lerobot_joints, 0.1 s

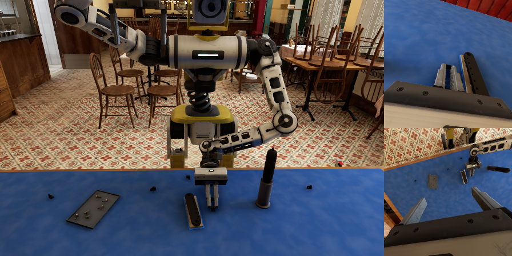R joints 133 46 -89 99 -53 115 -119, 347 -206 516, 0 0 -100, 0 100 0, 110. L joints 43 13 -105 92 -22 -84 -72, 430 3 20, 88 0 -47, 0 -100 0, 12. Torso joints 447. Base. Camera 1024 -98 588, -90 4 -44, 4 100 2
{"right_j1.pos": 132.9, "right_j2.pos": 46.3, "right_j3.pos": -88.8, "right_j4.pos": 98.9, "right_j5.pos": -53.1, "right_j6.pos": 115.3, "right_j7.pos": -118.5, "right_grip.pos": 100, "left_j1.pos": 43.4, "left_j2.pos": 13.3, "left_j3.pos": -105.0, "left_j4.pos": 91.7, "left_j5.pos": -21.6, "left_j6.pos": -84.3, "left_j7.pos": -72.2, "left_grip.pos": 11, "t1.pos": 447.3, "forward.pos": 0.0, "left.pos": 0.0, "turn_left.pos": 0.0}

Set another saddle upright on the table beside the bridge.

{"right_j1.pos": 132.9, "right_j2.pos": 46.3, "right_j3.pos": -88.8, "right_j4.pos": 98.9, "right_j5.pos": -53.1, "right_j6.pos": 115.3, "right_j7.pos": -118.5, "right_grip.pos": 100, "left_j1.pos": 43.3, "left_j2.pos": 13.0, "left_j3.pos": -105.0, "left_j4.pos": 91.1, "left_j5.pos": -21.7, "left_j6.pos": -83.9, "left_j7.pos": -72.0, "left_grip.pos": 7, "t1.pos": 447.3, "forward.pos": -0.1, "left.pos": 0.0, "turn_left.pos": 0.0}
